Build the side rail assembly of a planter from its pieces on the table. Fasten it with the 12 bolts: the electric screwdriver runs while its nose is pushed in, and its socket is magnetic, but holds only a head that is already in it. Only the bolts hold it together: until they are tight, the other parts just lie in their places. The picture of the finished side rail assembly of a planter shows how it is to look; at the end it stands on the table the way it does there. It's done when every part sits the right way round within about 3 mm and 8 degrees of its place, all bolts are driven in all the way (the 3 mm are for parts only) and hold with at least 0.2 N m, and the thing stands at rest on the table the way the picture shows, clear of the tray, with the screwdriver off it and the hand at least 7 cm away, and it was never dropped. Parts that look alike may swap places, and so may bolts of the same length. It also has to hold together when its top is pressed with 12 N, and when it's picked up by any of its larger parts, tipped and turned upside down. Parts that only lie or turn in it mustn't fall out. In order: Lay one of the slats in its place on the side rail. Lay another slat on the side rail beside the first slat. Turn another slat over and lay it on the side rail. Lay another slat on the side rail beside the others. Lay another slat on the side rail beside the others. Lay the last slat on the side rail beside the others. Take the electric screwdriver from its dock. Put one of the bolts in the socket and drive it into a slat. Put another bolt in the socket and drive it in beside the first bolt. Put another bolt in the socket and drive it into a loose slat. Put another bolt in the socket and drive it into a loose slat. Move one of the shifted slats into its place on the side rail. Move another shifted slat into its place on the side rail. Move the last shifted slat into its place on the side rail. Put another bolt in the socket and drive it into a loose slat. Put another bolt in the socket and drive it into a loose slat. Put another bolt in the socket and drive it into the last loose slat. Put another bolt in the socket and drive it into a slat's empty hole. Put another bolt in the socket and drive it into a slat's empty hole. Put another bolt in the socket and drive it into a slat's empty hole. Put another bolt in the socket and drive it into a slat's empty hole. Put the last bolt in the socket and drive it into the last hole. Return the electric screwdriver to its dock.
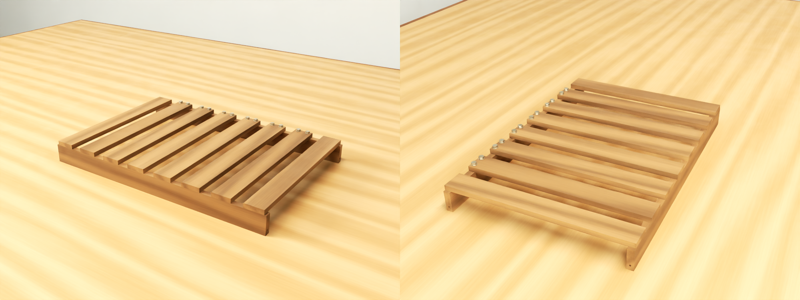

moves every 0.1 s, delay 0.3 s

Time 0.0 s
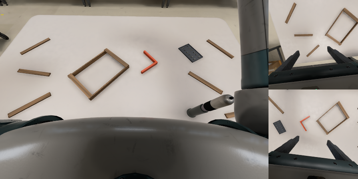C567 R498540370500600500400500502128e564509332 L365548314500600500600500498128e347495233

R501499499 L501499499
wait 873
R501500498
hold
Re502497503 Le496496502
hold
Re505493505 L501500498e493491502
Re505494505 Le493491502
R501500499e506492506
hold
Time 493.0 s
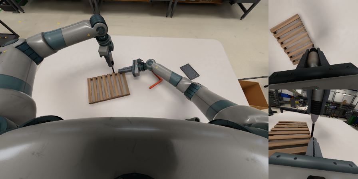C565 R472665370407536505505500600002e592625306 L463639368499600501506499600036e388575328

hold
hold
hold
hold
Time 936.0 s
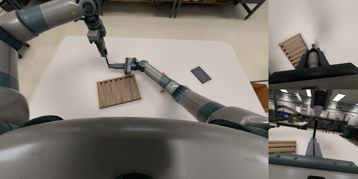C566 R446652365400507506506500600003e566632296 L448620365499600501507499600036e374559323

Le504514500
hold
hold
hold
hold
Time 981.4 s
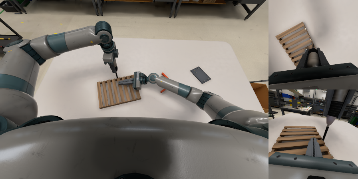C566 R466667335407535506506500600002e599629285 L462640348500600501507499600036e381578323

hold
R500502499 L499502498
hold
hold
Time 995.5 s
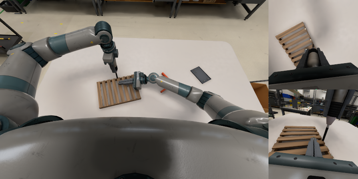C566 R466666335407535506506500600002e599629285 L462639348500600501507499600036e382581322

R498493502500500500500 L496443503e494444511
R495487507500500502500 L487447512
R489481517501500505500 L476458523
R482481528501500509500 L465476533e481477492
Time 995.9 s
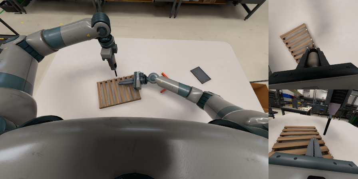C566 R466667335407536506506500600002e599629286 L462627348499600501507499600036e381569326

R476482538501500512500 L460490538
R471484544501500514500 L462500539
R470483547501501514500 L470502531
R470482548501501513500 L483503519
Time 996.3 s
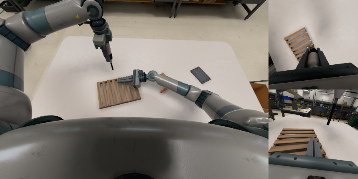C566 R463663339405532506506500600002e596629287 L456615353499600500507500600036e377560325

R473483544501501512500 L493502508
R475485537501501511500
R479489525500501509500 L501499499500500500500
R486493514
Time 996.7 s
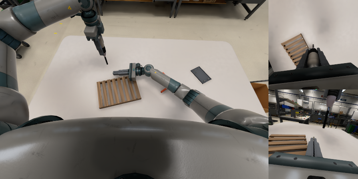C566 R453656355401516505505500600002e576633291 L446615364499600500507500600036e373558322

R492496505
hold
hold
hold
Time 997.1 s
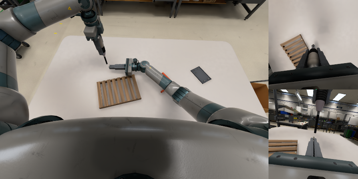C566 R447653364400507506506500600002e565633294 L446616365499600500507500600036e373558322

R501499499
hold
hold
hold
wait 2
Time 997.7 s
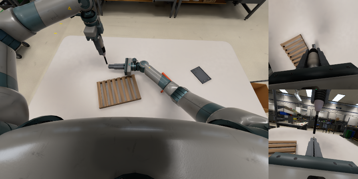C566 R446653364400506506506501600002e565633294 L446616365499600500507500600036e373558322

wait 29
L501498499
L504501499
L507504500
L508506499
L506505499
R501498499 L503504499
L501504499
L500505499
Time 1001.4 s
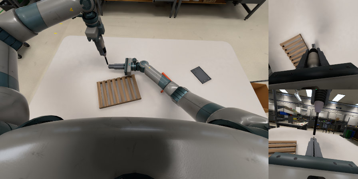C566 R446653364400507506506501600002e565633294 L447617365499600500507500600036e374559323

L500506499
L501507499
L501508499
R501496499501500501507 L501507498
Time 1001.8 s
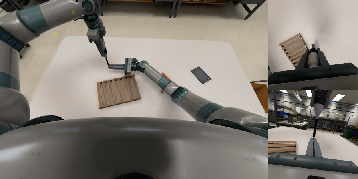C566 R446653364400507506506501600002e565633294 L448620365499600500507500600036e375560323

hold
hold
hold
L501500499
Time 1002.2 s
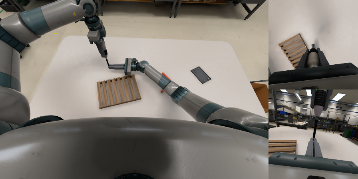C566 R446654364400508506506500600003e565633294 L448621365499600500507500600036e375561323

L501499499
R500496499500499501500 L501497499
L501497499
L501497498
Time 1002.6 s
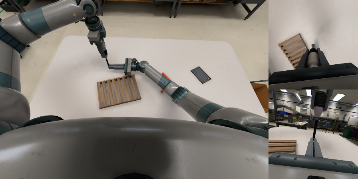C566 R446653364400507506506500600003e565633294 L448622365500600500506500600035e375561323

L501498498
hold
hold
hold
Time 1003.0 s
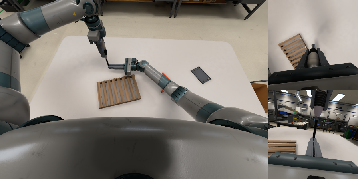C566 R446653364400507506506500600002e565633294 L448621365499600500506500600036e375561323

hold
Le504514500
hold
hold
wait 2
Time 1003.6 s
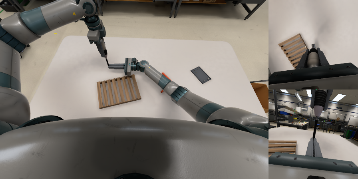C566 R446653364400507506506500600002e565633294 L448621365499600500506500600036e375563323

hold
hold
hold
hold
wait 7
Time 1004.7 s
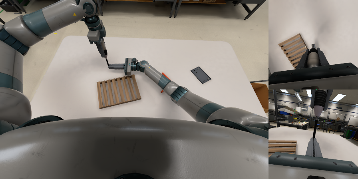C566 R446653364400507506506500600002e565633294 L448621365499600500506500600036e375564322

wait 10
R501498498500500501514
R501498499500500501513
hold
hold
hold
R501499498
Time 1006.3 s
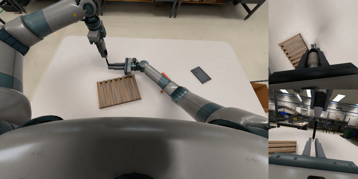C566 R446653364400506506506500600015e565633294 L448621365499600500507500600036e375564322

hold
R505498498
R510498498
R520497498
R530496498
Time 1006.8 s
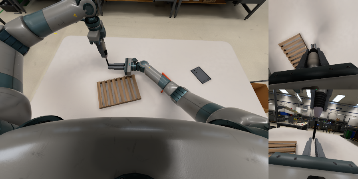C566 R446653364400506506506500600015e565633294 L448621365499600500507500600036e375564322

R542496499494501497500 L500497494
R552497499487501493500 L499498487
R559499500480502489500 L496498475
R563502501475503487497 L493499463
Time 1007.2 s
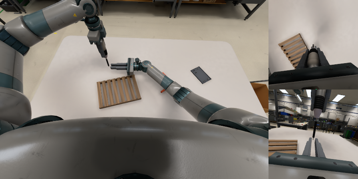C566 R452652364400506506506500600015e569633293 L448621365499600500507500600036e375564322

R565505500471505485500 L490503454
R566507498469507484500 L487509450
R567506497469508484500 L489515457
R568505497469510484500 L492520467
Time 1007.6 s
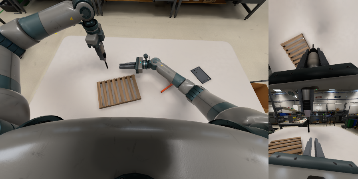C566 R472653364402521506511524596012e591626294 L446622355499600501507499600036e370565318

R568505498470511484500 L496523480
R569507499470513484503 L499523490
R570508498471514484500 L500520495
R571508497472515483497 L499514497
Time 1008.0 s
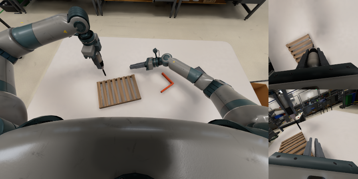C566 R491654364407537505524549584012e605617296 L443627345499600500507500600036e365568314

R572507497473516483500 L499508498
R572505498474518483500
R572505499474519483500e529459498 L500500499
R571505499475520483500
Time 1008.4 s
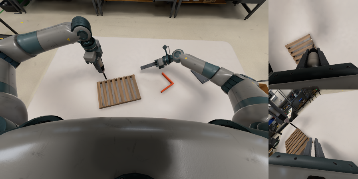C566 R512657363416554505546566560012e620603296 L442633343499600500507500600036e364571311

R569505499476522483500
R568504499478523483503
R569504500479524482500
R571504501480524482497
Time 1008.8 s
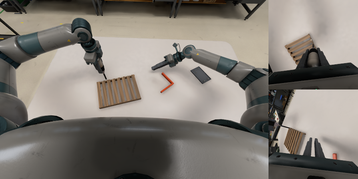C566 R534659363428569503567568529012e630591295 L442634343499600500507500600036e363572311

R571505500481525482500
R570505499482526483500
R570504498484528482500
R570503497485528482500
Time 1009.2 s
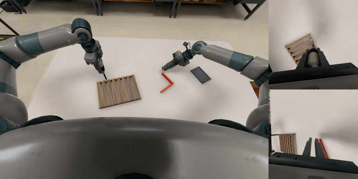C566 R559661364445584502583555490012e638579292 L442634343499600500507500600036e363572311

R571503498487529482500
R570503499488529482500e507482497
R570504499490530482503
R570503499491530482500
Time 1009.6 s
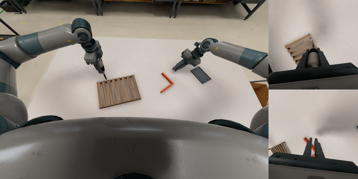C566 R581663364462593501583535457012e642573289 L442634343499600500507500600036e363572311

R570503498493530482497
R571502498495529482500
R565507497496527484500
R556512497497524485500
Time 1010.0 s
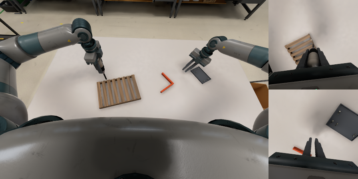C566 R603665364480598500569514429011e644568288 L442634343499600500507500600036e363572311

R539515498499517489500
R523514498
R509509499500504497503
hold
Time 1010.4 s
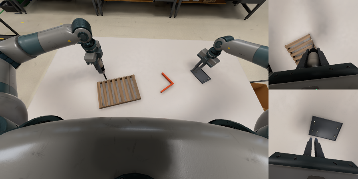C566 R622668364496600499548501412011e645568287 L442634343499600500507500600036e363572311

R500501499500500500497
hold
hold
hold
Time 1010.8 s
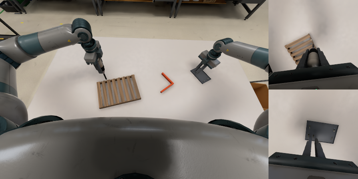C566 R624671364499600499545500411012e645569287 L442634343499600500507500600036e363572311

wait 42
R499498499500500499497
R500500500
R500502501
R501504501500500500500
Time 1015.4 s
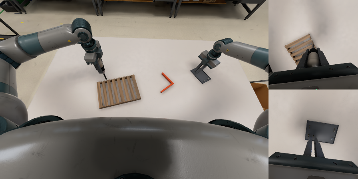C566 R624671364499600499545500411008e645569287 L442634343499600500507500600036e363572311

R501505501
R501506501
R501506501500500500504
R500505501500500500504
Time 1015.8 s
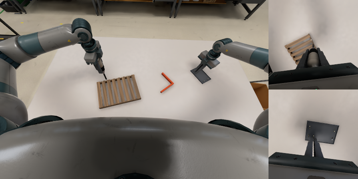C566 R624672364499600499546500411006e644569287 L442634343499600500507500600036e363572311

R501503501500500500497
R503501501
hold
R502499500501500500507
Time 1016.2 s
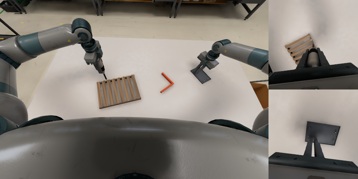C566 R625674365499600499546500411010e643571288 L442634343499600500507500600036e363572311

hold
R499499499
hold
R498499498
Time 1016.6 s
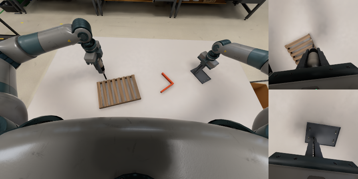C566 R626674365499600499545500411011e643571288 L442634343499600500507500600036e363572311

hold
R499501498
R499502498
R499503499
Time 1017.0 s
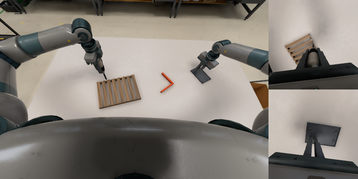C566 R625675365499600500545500411011e643571288 L442634343499600500507500600036e363572311

R499503499
R499501499500500500497
hold
R499499499500500500497
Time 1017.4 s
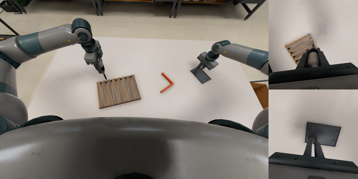C566 R625675365499600500545500411011e643571288 L442634343499600500507500600036e363572311

hold
hold
hold
hold
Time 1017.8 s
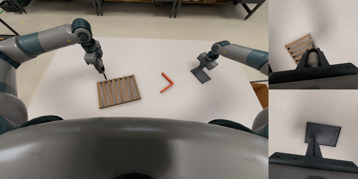C566 R625676365499600500545500411002e643572288 L442634343499600500507500600036e363572311

R500499499500500500507
hold
hold
hold
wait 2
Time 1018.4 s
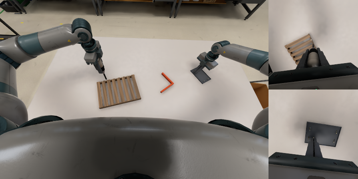C566 R625676365499600499545500411002e643572288 L442634343499600500507500600036e363572311

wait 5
Re496528492
hold
hold
hold
hold
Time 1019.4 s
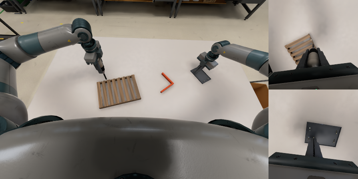C566 R625676365499600499546500411002e643572288 L442634343499600500507500600036e363572311

hold
hold
R499498500
R499496499
R499493499
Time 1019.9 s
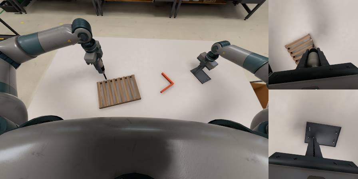C566 R625676365499600499545500411002e642578286 L442634343499600500507500600036e363572311

R499487498
R497478499
R490472497500497501500
R473472494501489505500
R455478489501480509500
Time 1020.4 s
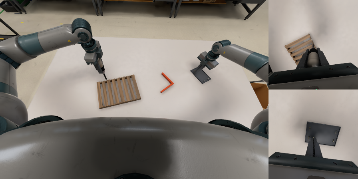C566 R625673365499600500545500411002e643577285 L442634343499600500507500600036e363572311

R440486487502474512500
R433492486503471513500
R430495487505471514500
R429496486506471514500
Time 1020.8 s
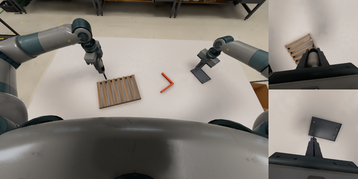C566 R616666363494600500556504417002e645575283 L442634343499600500507500600036e363572311

R429495485507472514500
R429495484508472514500e495508503
R430497484509472514500
R430498485510472514500
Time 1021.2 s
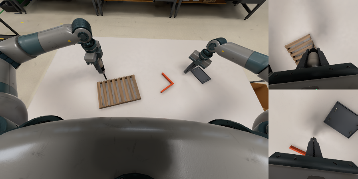C566 R592664359478598501580519442002e645577283 L442634343499600500507500600036e363572311

R429497485511473513500
R429496484512473513500
R429494484513474513500
R431494485514474513500
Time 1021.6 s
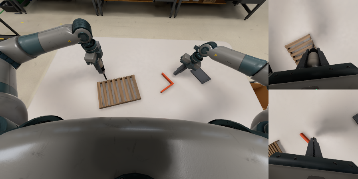C566 R570664354464593502589535471002e643581284 L442635343499600500507500600036e363572311

R432494486515475514500
R433495486516475514500
R433496485517476513500e483521509
R432497486518476513500
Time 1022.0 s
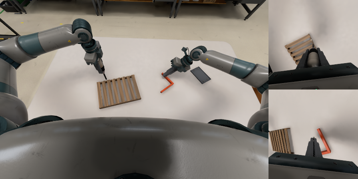C566 R548662349451587503587549503002e639586286 L442635343499600500507500600036e363572311

R431497486518477513500
R430497487519478513500
R430496487520478513500
R431496486521479512500
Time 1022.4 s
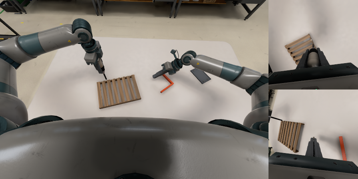C566 R530662346440580504576557531002e635591288 L442635343499600500507500600036e363572311

R431496486522480512500e470527511
R432496486523481512500
R432495485523482513500
R432495485524482513500
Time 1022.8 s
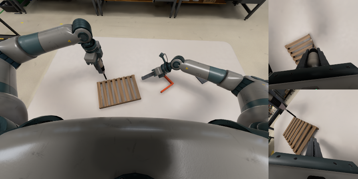C566 R506661341427569504555555563002e625602292 L442635343499600500507500600036e364572311

R432496484524483513500
R433497485525484512500e461527507
R434498485526485512500
R436497485526487512500
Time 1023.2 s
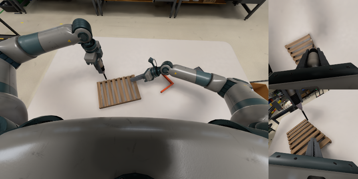C566 R484660337418557505534542584002e614611294 L442635343499600500507500600036e364572311

R435495486526488512500
R438497487524490511500
R444501489520491509500e458517507
R456507492515494506500
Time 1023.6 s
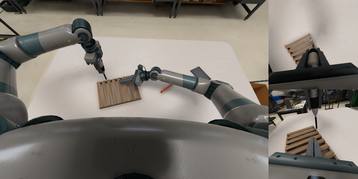C566 R466660333412546505517522596002e605617296 L442635343499600500507500600036e364572311

R471509495
R484509497
R494505498502500501500
hold
